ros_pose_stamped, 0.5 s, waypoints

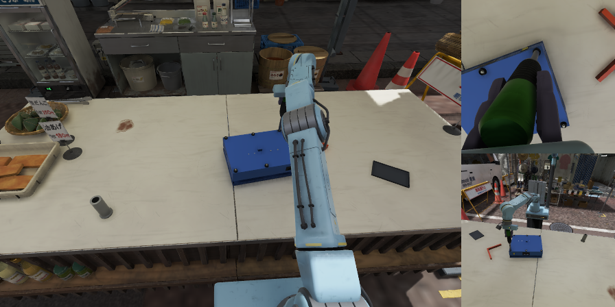R 828 -115 253, 33 -1 -94, 1 -100 1, 30. Base. Camera 21 180 780, 69 -4 -72, -6 -100 0
pose: {position: {x: 0.8282, y: -0.1150, z: 0.2531}, orientation: {x: 0.986, y: 0.004, z: 0.169, w: 0.004}}
gripper: {position: 0.0303}
base: {forward: 0.0000, left: 0.0000, turn_left: 0.000}

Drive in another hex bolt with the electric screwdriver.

pose: {position: {x: 0.8286, y: -0.1171, z: 0.2522}, orientation: {x: 0.986, y: 0.004, z: 0.169, w: 0.003}}
gripper: {position: 0.0001}
